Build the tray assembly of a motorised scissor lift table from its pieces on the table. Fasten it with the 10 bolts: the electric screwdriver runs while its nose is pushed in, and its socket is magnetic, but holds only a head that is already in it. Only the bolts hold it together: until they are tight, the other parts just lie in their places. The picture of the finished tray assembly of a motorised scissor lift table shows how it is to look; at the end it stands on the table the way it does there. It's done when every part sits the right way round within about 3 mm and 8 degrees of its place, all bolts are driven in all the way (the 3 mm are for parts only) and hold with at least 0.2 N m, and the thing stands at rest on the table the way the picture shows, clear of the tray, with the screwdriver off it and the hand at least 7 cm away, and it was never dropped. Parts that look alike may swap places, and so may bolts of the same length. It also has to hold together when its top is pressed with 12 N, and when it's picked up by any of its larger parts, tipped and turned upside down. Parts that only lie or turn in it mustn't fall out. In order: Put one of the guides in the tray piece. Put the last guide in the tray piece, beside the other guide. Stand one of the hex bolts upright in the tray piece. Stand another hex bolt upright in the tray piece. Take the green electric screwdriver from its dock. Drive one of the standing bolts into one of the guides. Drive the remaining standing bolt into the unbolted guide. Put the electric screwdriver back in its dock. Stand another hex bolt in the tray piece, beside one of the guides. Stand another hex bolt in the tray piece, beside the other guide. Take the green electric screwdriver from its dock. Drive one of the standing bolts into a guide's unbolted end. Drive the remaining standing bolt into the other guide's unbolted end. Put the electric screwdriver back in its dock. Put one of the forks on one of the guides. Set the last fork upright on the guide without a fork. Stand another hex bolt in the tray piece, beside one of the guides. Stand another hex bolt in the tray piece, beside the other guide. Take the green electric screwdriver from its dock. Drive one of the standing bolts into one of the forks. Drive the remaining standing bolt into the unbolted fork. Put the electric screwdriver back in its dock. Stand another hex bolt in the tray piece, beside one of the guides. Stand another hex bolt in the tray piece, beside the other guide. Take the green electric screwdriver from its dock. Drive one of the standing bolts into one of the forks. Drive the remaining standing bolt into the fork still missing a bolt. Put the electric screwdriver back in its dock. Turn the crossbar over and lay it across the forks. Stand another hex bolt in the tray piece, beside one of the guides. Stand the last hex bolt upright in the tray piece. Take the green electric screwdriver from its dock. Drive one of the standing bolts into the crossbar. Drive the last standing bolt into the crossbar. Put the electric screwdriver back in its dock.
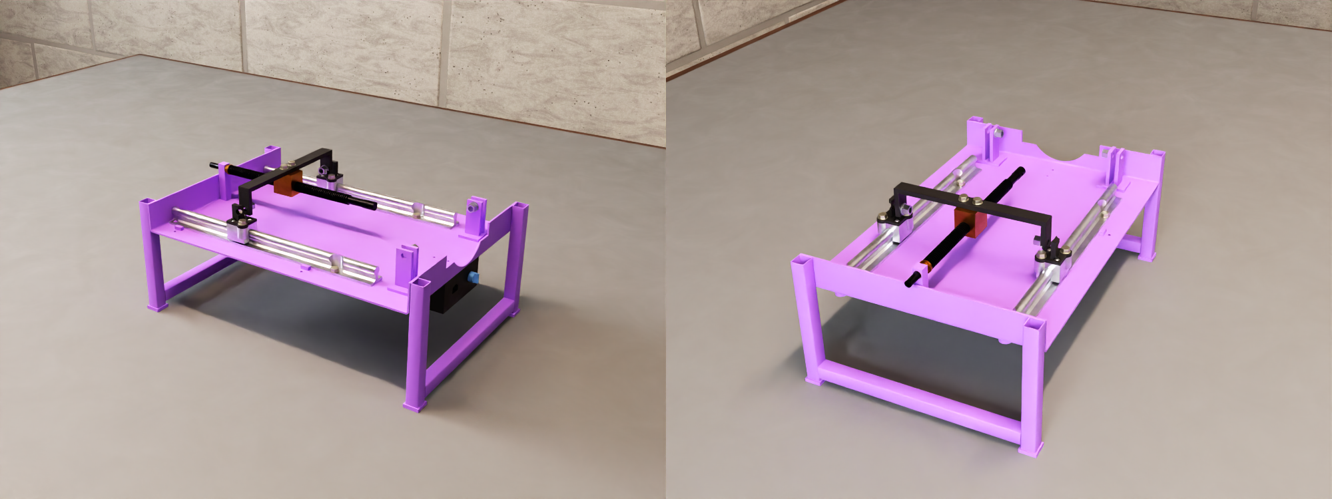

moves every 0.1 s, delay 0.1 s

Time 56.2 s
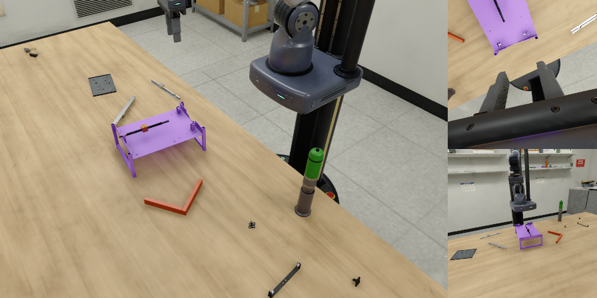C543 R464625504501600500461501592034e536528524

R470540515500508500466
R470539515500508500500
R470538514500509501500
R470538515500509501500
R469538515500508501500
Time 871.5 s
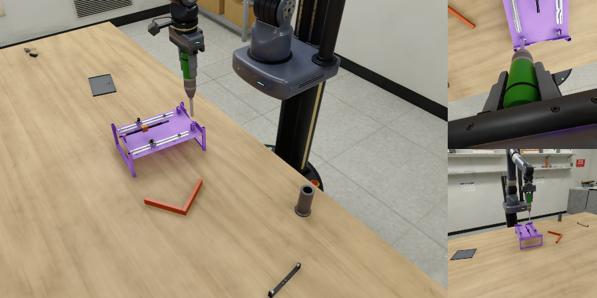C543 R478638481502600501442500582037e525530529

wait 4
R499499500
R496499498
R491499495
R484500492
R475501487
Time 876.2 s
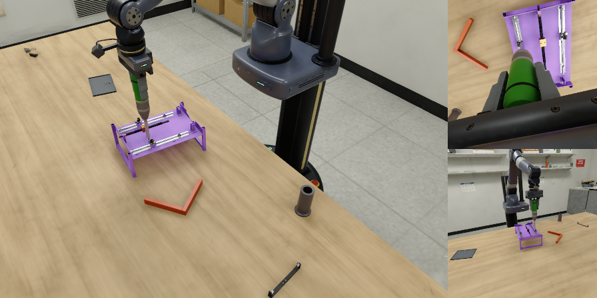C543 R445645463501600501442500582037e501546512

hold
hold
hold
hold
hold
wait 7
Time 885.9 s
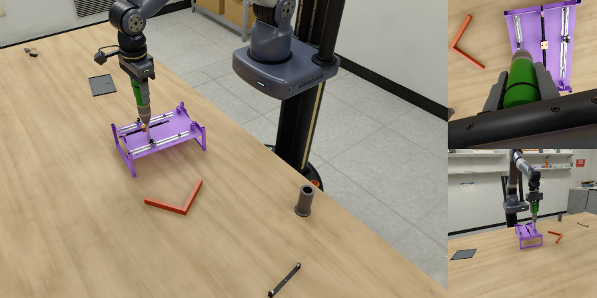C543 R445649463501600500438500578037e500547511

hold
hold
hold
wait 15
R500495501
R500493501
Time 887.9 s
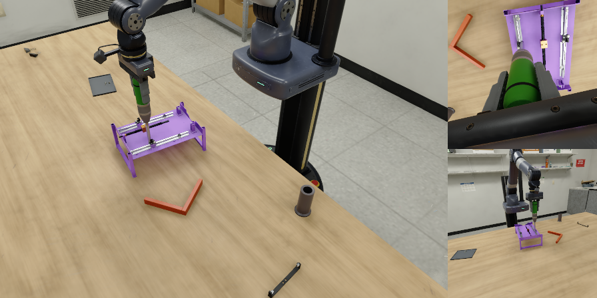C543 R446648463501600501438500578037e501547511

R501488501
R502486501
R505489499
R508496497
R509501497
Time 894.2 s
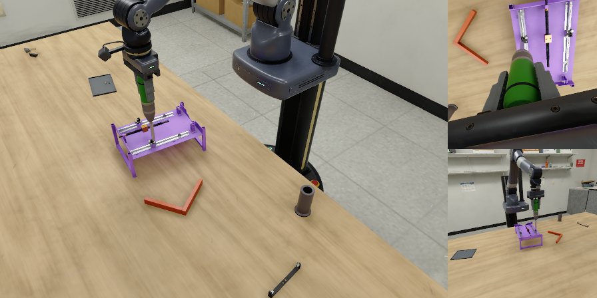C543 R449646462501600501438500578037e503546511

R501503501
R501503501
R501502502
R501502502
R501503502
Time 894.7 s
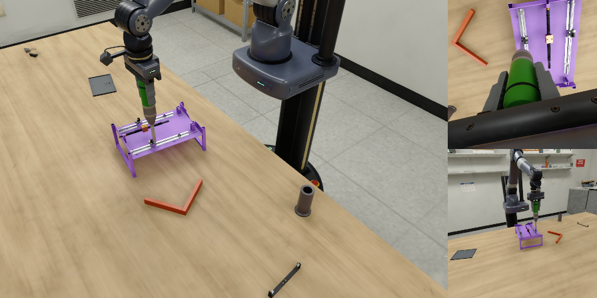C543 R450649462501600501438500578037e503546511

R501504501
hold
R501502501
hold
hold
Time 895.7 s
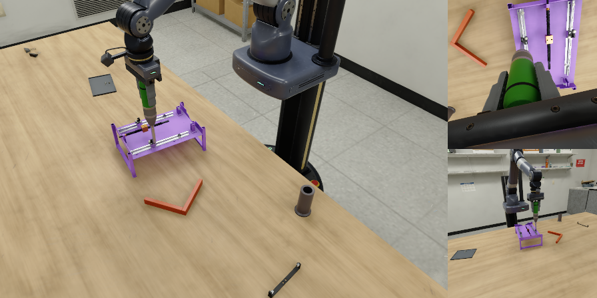C543 R450650462501600501438500578037e502546511

R501502501
hold
hold
hold
hold
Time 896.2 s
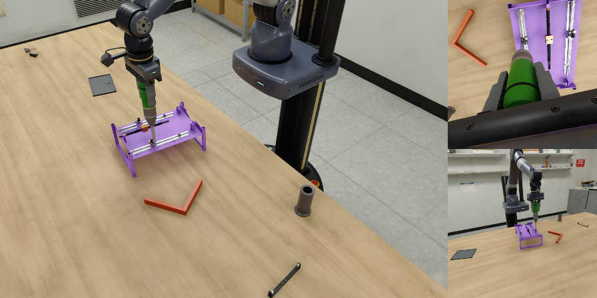C543 R450650462501600501438500578037e502546510

hold
R501499501500498499500
R501496501500495499500
R501495501
R501494501
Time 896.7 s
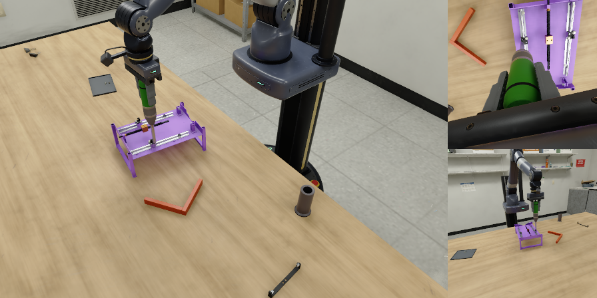C543 R450649462501600501434500575037e503546511

R501493501500499499500
hold
R500498501500500500500
hold
hold
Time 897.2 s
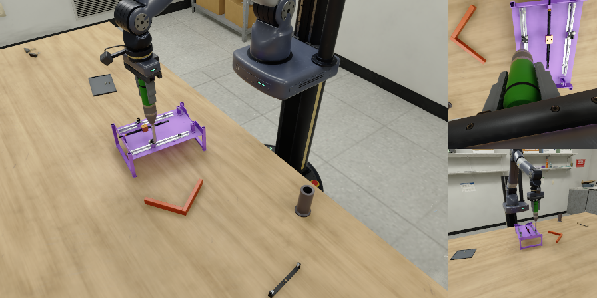C543 R450648462502600501434500575037e503546511

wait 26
R500496501
R500494501
R501490501
R502485501
R507485498
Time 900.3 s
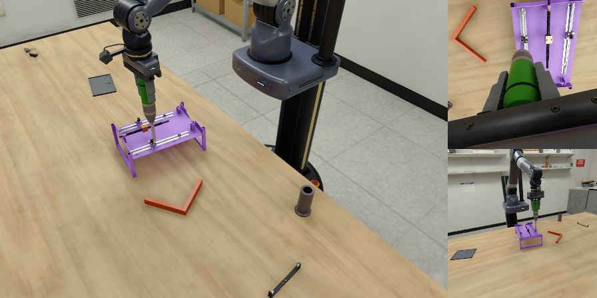C543 R450646462502600501434500575037e504545512

R516490494
R527495490
R536498486
R542499482
R545499480
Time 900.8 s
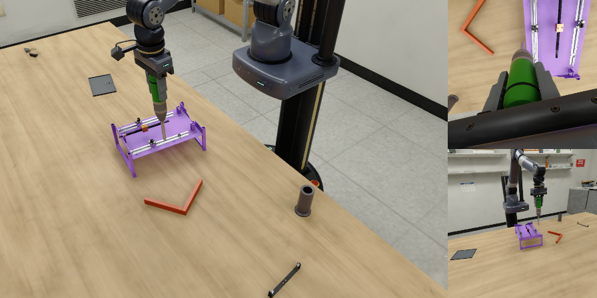C543 R463643456501600501434500575037e512541510

R548499480
R549499481
R549500482
R549501482
R549500482
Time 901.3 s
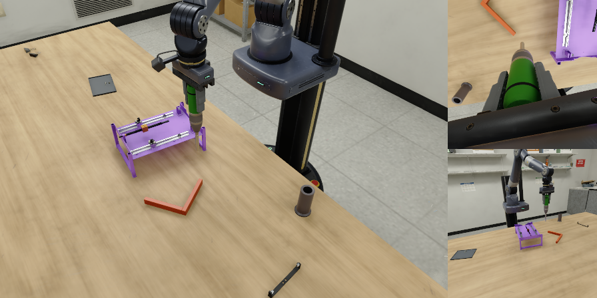C543 R489644444501600501434500575037e523539506

R549499482
R548499482
R548499481
R548499481
R548499481
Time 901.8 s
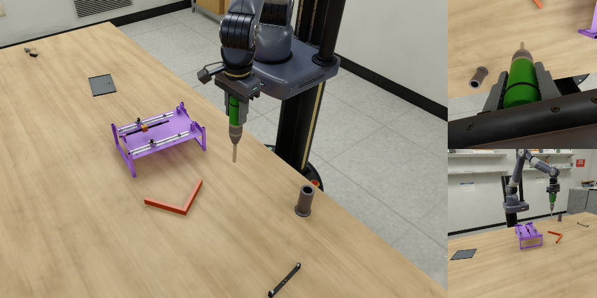C543 R516644433501600501434500575037e534540501

R547499481
R547498481
R547498481
R548499482
R547500482
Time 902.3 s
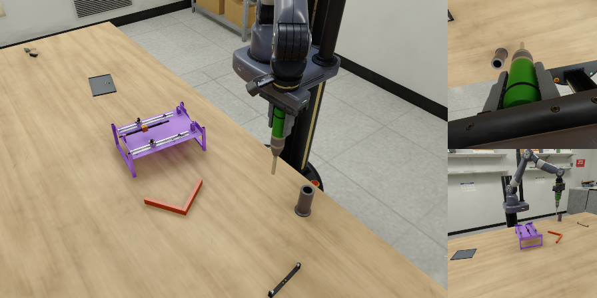C543 R542645421501600501434500575037e545545493

R543499483
R532499487
R520499492
R509499497
hold
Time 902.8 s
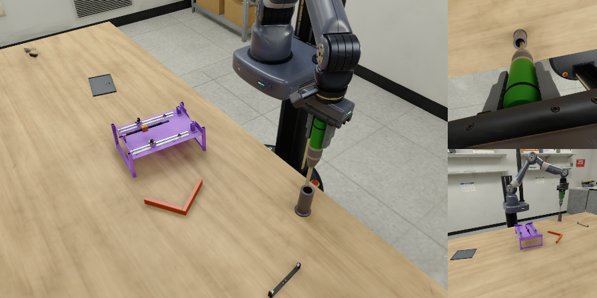C543 R560646413501600501434500575037e552549489

R500498501
hold
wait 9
R499499501
R499502501
R500507501
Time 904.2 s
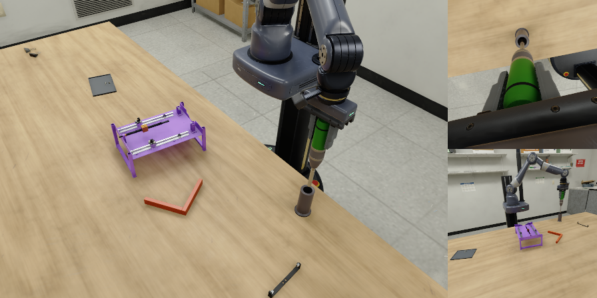C543 R560646413501600501434500575037e552550488

R500513501
R500519502
R500523502
R500526502
R501527502
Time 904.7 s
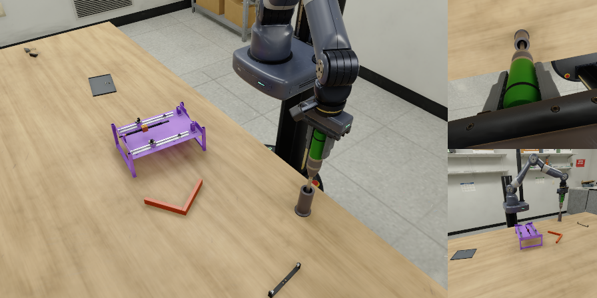C543 R560657413501600501434500575037e553554484

R501524501
R500518501
R499513501
R499509501
R499506500
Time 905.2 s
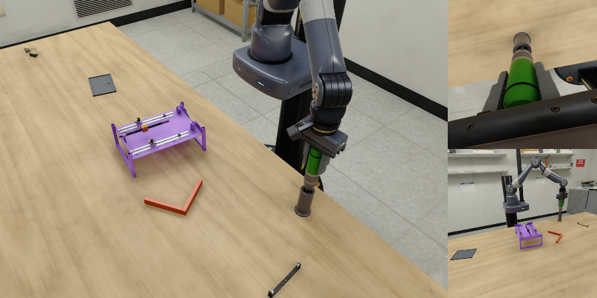C543 R561669414501600501434500575037e553559480

R499504500
R499502501
R500501501500500500521
R500500501
hold
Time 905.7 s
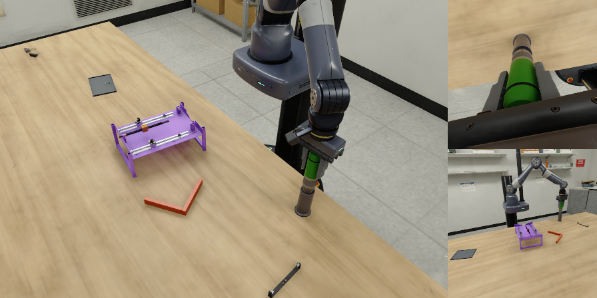C543 R560671413501600501434500575041e553560479

hold
hold
hold
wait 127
R499497501
R499494501
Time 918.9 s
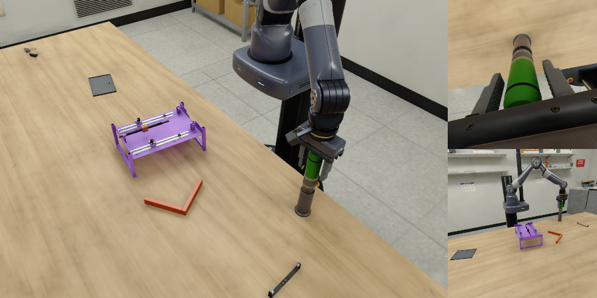C543 R560671413501600501434500575058e553560479

R500485501
R500476501
R500466502
R500460502
R500461502
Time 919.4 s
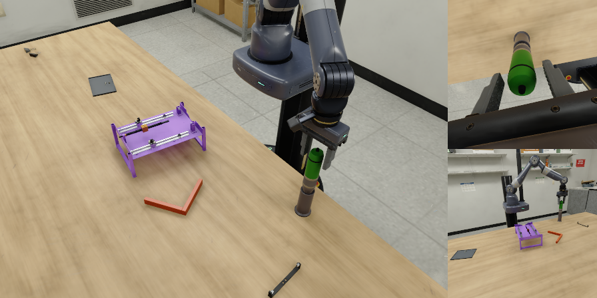C543 R560657414501600501434500575058e552553485

R500466502
R500475501
R500485501
R500493501
hold
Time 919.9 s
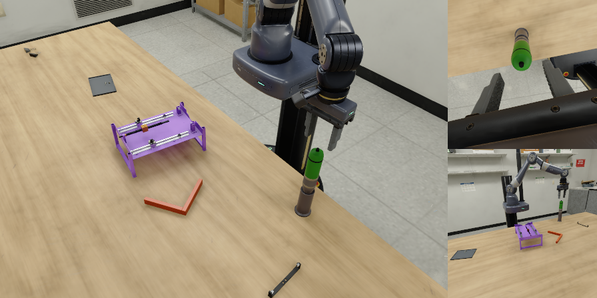C543 R560645414501600501434500575058e552549489

hold
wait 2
B500504500
B500515500
B500529500
B500542499
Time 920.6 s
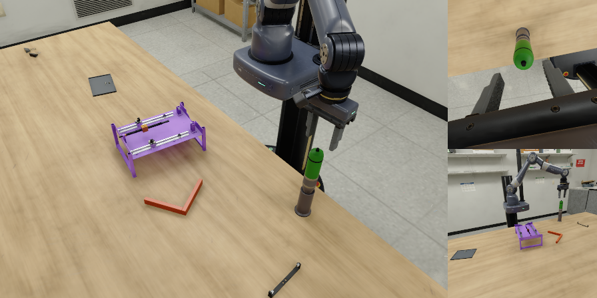C543 R563645411501600501434500575058e556549484

B500551499
R500500500 B500557500
B500558500
B500556499
B500550499
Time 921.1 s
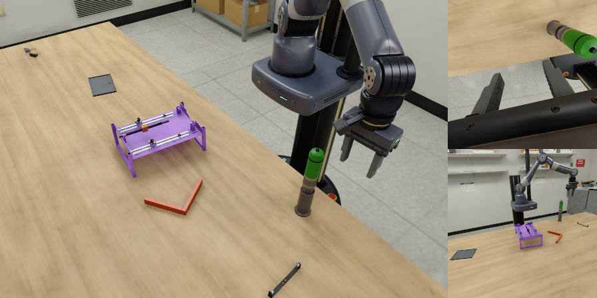C543 R580646386501600501434500575058e574549459

B500540500
B500528500
B500514500
hold
hold
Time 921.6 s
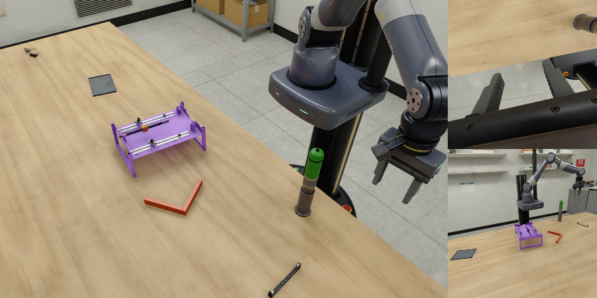C543 R590646374501600501434500575058e581549449

hold
hold
hold
hold
hold
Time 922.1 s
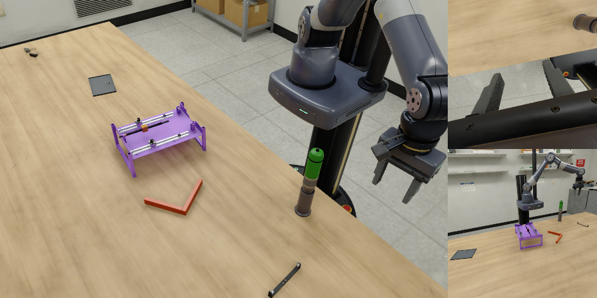C543 R590645374501600501434500575058e581549449

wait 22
R498501501500501499500
R495504500500503498465
R490509498500507497500
R486514497500510495500
R483519495499512494500
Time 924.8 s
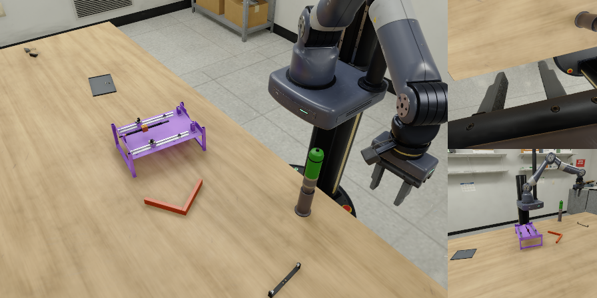C543 R586650373506600501442503581037e578551447

R480521493499514493500
R478522494500516492500
R477522494500516492500
R477522493499516492500
R477521492499516492500
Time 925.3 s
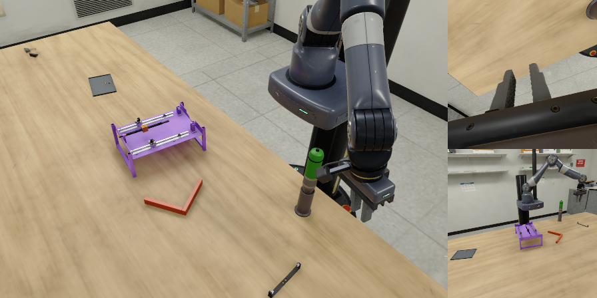C543 R574662369520598496468510594023e569557441

R477521492499516492500
R478522492499516492500
R478521492500516492500
R477521492500516493500
R477521493499515493500
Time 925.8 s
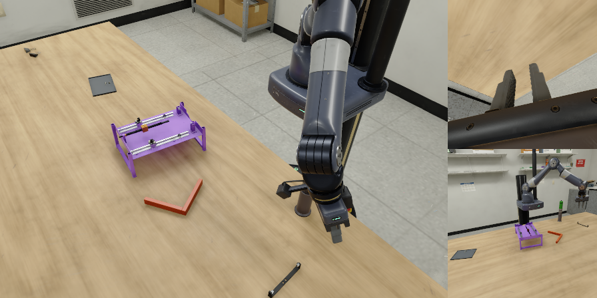C543 R561675364532594488500513599023e558567436

R478521492499516492500
R478521492499516492500
R477522492499516492500
R476521492499516492500
R477521492499516492500
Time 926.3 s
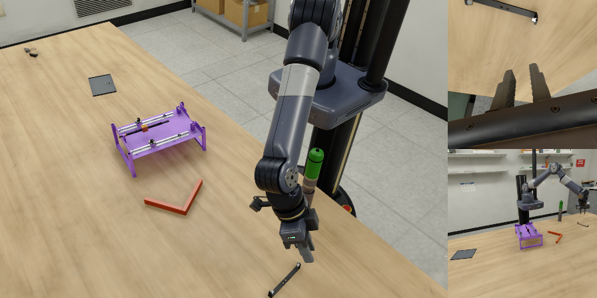C543 R548687359541588476532511594023e546579433

R477521492499516493500
R476521492499516493500
R476521492500516492500
R477521492500515492500
R478520493499515493500
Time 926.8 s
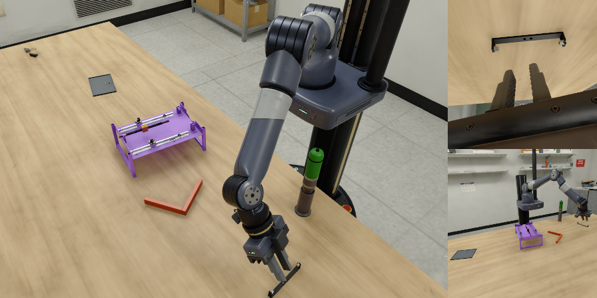C543 R535699354544582463560504580023e537593432

R479518494499514494500
R485512495499510495500
R491506497499506497500
R497501499
R500500501500501500500
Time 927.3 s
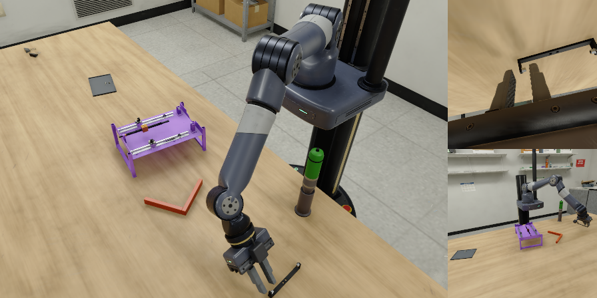C543 R528706352543578455572500569023e532601432

hold
hold
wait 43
R501501500500500500494
R502503499
R503505499
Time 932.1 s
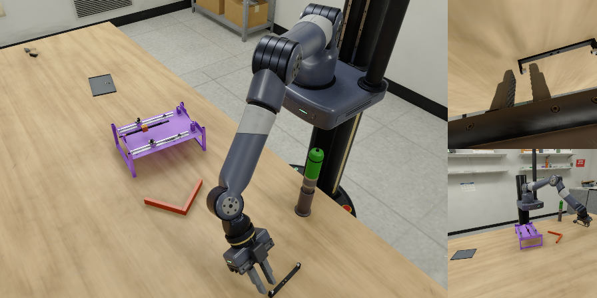C543 R529706352543578455572500569017e532602432

R503505499
R502505498
R501503499
R501502500
R501500500500500500483
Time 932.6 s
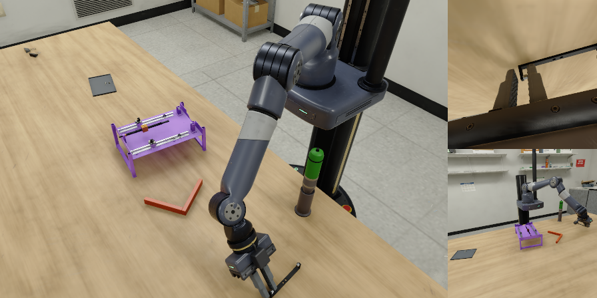C543 R530709350543578455572500569017e533605431

hold
hold
hold
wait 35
R500498502
R500496502
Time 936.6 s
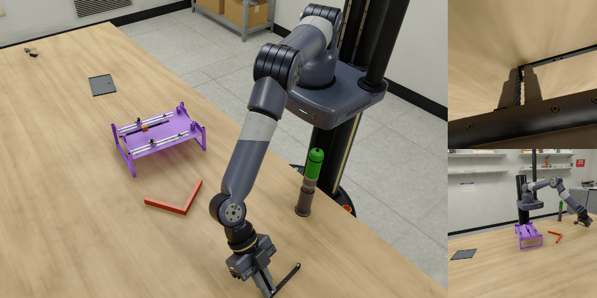C543 R530710350543578455572500569008e533605431

R500491501
R500487502500499501500
R502487504502498504500
R503489505503497507500
R504492506505496510500
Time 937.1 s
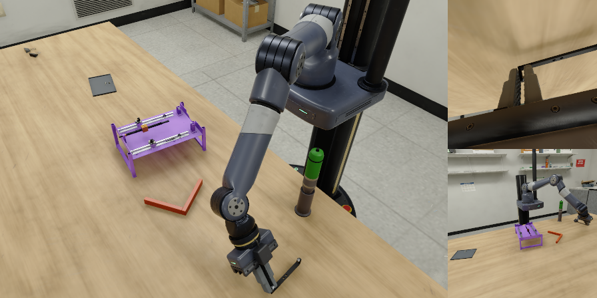C543 R531704351540582458570502571008e535598431

R504493508507495511500
R505493509508494513500
R505494510508494515500
R504495509508494515500
R504496509508494515500
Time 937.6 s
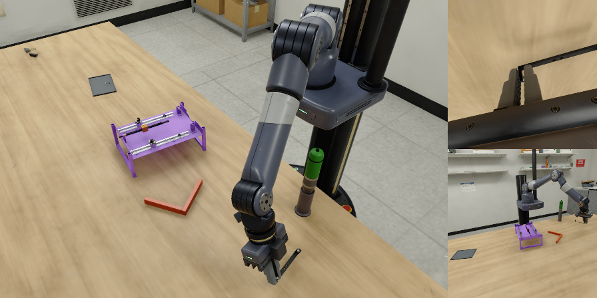C543 R533701356521594474561508579008e543590430

R503498510508494515500
R504498510508494515500
R504499509508494515500
R504499509508494515500
R503499509508494515500
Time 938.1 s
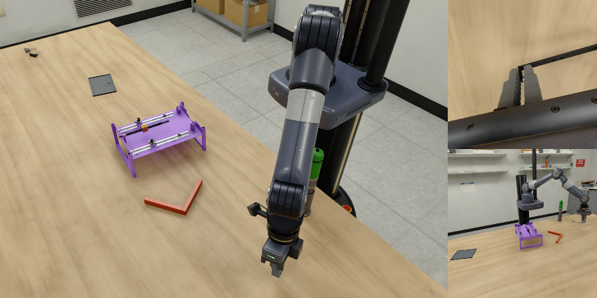C543 R535701360496599490548511587008e553587427

R503499508508493515500
R504500508508493515500
R504500509508494515500
R504502509508494515500
R504503509508494515500
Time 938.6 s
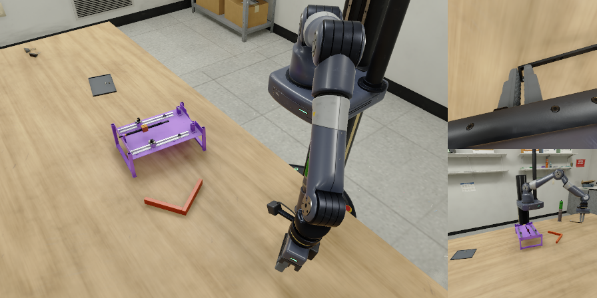C543 R537702364468595503534508594008e564589425

R505505509508494516500
R504506509508494515500
R503507507507494514500
R503507507506495513500
R503508506505496510500
